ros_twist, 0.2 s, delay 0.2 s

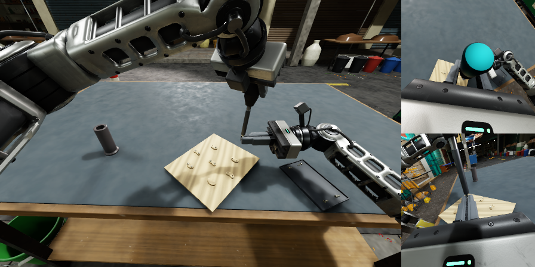R 460 -105 111, 0 100 -7, 100 0 0, 2. L 467 -100 252, 58 -41 -71, -57 -82 0, 35. Base. Camera 127 4 380, 79 4 -61, 5 -100 0

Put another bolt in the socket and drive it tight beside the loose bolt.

right_twist: {linear: {x: 0.000, y: -0.001, z: 0.004}, angular: {x: 0.03, y: 0.00, z: 0.00}}
right_gripper: {position: 0.000}
left_twist: {linear: {x: -0.002, y: 0.004, z: -0.021}, angular: {x: 0.00, y: 0.00, z: 0.00}}
left_gripper: {position: 0.000}
cmd_vel: {linear: {x: 0.000, y: 0.000}, angular: {z: 0.00}}
